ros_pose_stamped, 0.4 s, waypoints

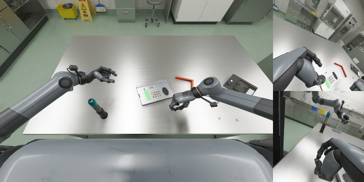R 329 -229 66, -29 19 -94, 9 98 17, 0, tips 17 36 107, 25 56 109, 6 45 63, -14 43 56. L 457 127 205, -17 -91 -37, -97 9 22, 15, tips 17 -23 124, 25 -66 125, 6 -43 75, -13 -40 66. Base. Head 0 60. Camera 117 0 649, 50 0 -87, 0 -100 0
right_pose: {position: {x: 0.3288, y: -0.2294, z: 0.0656}, orientation: {x: -0.032, y: -0.984, z: -0.090, w: 0.152}}
right_gripper: {position: 0.0000}
right_thumb: {thumb_x: 0.0171, thumb_y: 0.0365, thumb_z: 0.1074}
right_index: {index_x: 0.0248, index_y: 0.0564, index_z: 0.1087}
right_middle: {middle_x: 0.0056, middle_y: 0.0449, middle_z: 0.0634}
right_ring: {ring_x: -0.0135, ring_y: 0.0425, ring_z: 0.0561}
left_pose: {position: {x: 0.4565, y: 0.1267, z: 0.2051}, orientation: {x: 0.601, y: -0.570, z: 0.305, w: 0.470}}
left_gripper: {position: 0.0149}
left_thumb: {thumb_x: 0.0171, thumb_y: -0.0234, thumb_z: 0.1237}
left_index: {index_x: 0.0252, index_y: -0.0662, index_z: 0.1250}
left_middle: {middle_x: 0.0056, middle_y: -0.0434, middle_z: 0.0749}
left_ring: {ring_x: -0.0131, ring_y: -0.0404, ring_z: 0.0664}
base: {forward: 0.0000, left: 0.0000, turn_left: 0.000}
head: {pan: -0.002, tilt: 1.046}

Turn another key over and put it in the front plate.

right_pose: {position: {x: 0.3588, y: -0.1930, z: 0.0849}, orientation: {x: -0.179, y: -0.917, z: -0.193, w: 0.299}}
right_gripper: {position: 0.0006}
right_thumb: {thumb_x: 0.0181, thumb_y: 0.0413, thumb_z: 0.1054}
right_index: {index_x: 0.0248, index_y: 0.0514, index_z: 0.1059}
right_middle: {middle_x: 0.0056, middle_y: 0.0449, middle_z: 0.0633}
right_ring: {ring_x: -0.0134, ring_y: 0.0426, ring_z: 0.0560}
left_pose: {position: {x: 0.4694, y: 0.0915, z: 0.1933}, orientation: {x: 0.676, y: -0.487, z: 0.171, w: 0.526}}
left_gripper: {position: 0.0118}
left_thumb: {thumb_x: 0.0171, thumb_y: -0.0257, thumb_z: 0.1235}
left_index: {index_x: 0.0259, index_y: -0.0660, index_z: 0.1253}
left_middle: {middle_x: 0.0056, middle_y: -0.0435, middle_z: 0.0746}
left_ring: {ring_x: -0.0132, ring_y: -0.0404, ring_z: 0.0672}
head: {pan: -0.004, tilt: 1.046}
